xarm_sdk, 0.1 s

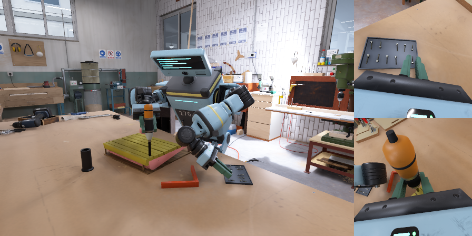R 702 179 941, 50 65 -56, 79 -61 1, 35. L 583 461 791, -25 76 -60, 95 32 0, 13. Base. Camera 1240 719 1153, -78 -59 -22, -60 80 0
right.set_servo_cartesian([701.9, 179.3, 941.5, 179.4, -55.6, 53.1])
right.set_gripper_position(268)
left.set_servo_cartesian([582.9, 460.7, 791.1, 179.8, -52.8, 108.7])
left.set_gripper_position(101)
base.move(0.0, 0.0, 0.0)

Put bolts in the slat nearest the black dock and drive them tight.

right.set_servo_cartesian([702.0, 179.2, 937.7, 179.8, -55.1, 52.6])
right.set_gripper_position(0)
left.set_servo_cartesian([583.4, 460.9, 790.7, 179.8, -52.8, 108.7])
